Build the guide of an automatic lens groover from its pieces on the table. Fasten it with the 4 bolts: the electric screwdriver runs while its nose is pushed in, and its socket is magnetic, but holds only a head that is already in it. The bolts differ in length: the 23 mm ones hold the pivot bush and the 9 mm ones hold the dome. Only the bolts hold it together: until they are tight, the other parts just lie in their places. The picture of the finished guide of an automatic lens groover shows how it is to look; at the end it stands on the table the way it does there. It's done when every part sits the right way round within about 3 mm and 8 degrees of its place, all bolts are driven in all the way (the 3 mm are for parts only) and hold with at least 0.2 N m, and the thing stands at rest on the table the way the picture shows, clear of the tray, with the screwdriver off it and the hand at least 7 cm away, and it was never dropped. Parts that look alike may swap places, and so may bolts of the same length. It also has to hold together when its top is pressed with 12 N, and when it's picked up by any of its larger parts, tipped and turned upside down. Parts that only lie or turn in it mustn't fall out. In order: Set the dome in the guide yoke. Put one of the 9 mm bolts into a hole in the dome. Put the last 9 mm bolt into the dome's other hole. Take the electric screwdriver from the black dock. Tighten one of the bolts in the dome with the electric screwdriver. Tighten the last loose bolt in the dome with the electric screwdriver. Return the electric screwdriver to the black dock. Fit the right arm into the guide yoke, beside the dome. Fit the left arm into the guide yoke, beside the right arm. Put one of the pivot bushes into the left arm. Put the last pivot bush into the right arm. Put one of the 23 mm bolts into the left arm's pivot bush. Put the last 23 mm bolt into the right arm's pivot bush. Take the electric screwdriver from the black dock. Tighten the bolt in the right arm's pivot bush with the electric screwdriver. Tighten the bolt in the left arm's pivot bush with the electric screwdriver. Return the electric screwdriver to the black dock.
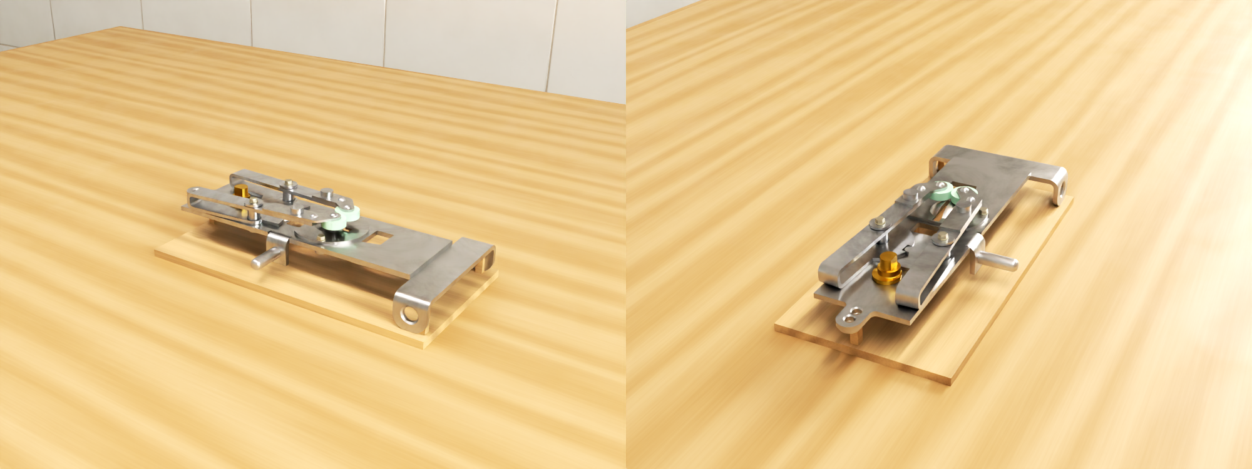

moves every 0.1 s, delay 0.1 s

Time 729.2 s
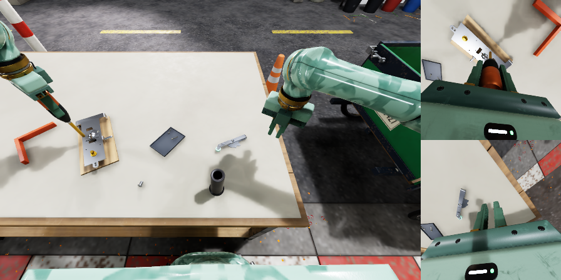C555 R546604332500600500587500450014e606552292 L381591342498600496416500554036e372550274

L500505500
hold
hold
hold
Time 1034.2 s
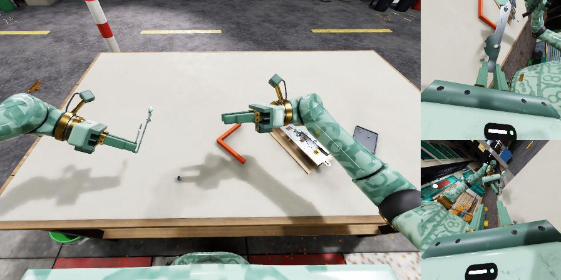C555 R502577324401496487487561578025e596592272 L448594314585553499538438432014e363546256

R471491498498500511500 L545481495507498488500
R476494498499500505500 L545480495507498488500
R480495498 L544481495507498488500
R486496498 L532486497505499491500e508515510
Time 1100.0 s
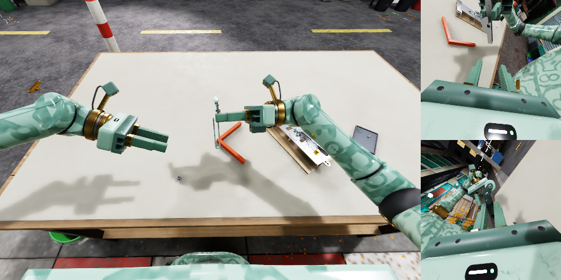C555 R502580326401511496504568573014e601588273 L470585310590543493513457411033e368551265

R546522506495506472500 L501519493517524517500
R547523505495506473500 L501519495517524516500
R548523506496507473500 L501519496516524516500e518492527
R549522507496507472500 L501519497516524517496
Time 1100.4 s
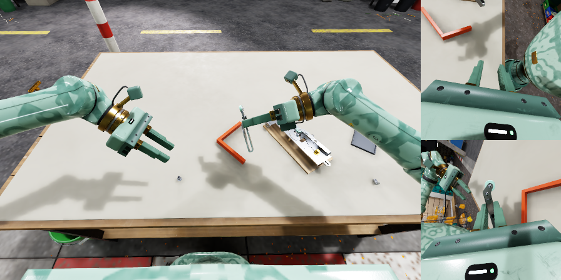C555 R525591330416554504543563565014e617569271 L471595307568569476483483403033e376549279

R550519507495506471500 L500518497517524517500
R550517507495506471500 L500518498517524516500
R549516506495507472500 L500518499517524516500
R549516505495507472500 L500517499517524516500
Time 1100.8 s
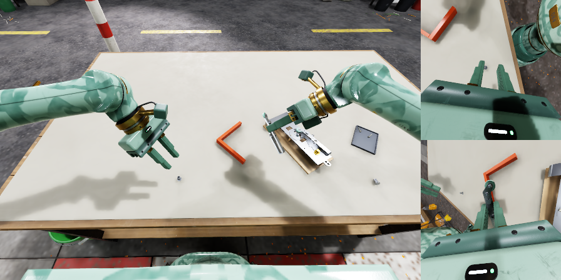C555 R546600333445584506571543555014e621559273 L471603306540588476451498413029e385546289

R550515504496506472500 L500516499517524516500
R550514503496506472500 L500516499517524516497
R546515503495506473500 L500514501516523516500
R538517504496505477500 L500515501514520514500
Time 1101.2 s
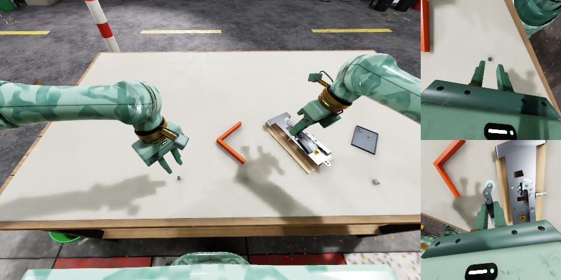C555 R568606335484599504588513545014e620554275 L471610306511599490423502436026e397544298

R520520503498502488500 L501518501508511508500
R507519500 L501519500503504503500
R500512499 L501512499
R499504500500500500500 L501505499
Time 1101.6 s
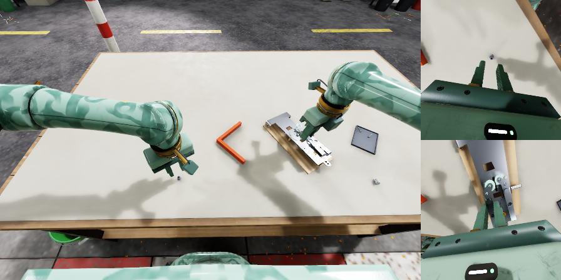C555 R576614336499600501591500542014e619556276 L472617306500600500414499449026e401548300

hold
hold
hold
hold
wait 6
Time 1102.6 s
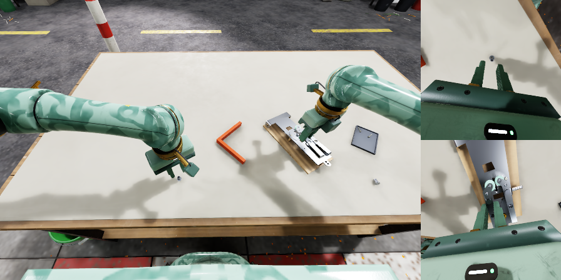C555 R576615336499600501591500542014e619556277 L472618306500600500414500448026e401548300

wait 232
R500500499
R499502498
R498504497
R498504497
R499504498
